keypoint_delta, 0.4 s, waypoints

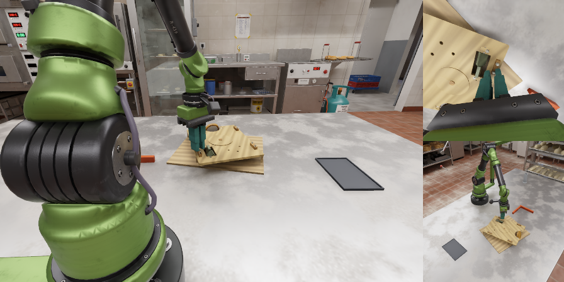R -43 256 517, 0 100 0, -72 0 -69, 11. Camera 314, -1 43 90, 100 1 0

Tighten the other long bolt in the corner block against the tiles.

R498500496484500509517500491
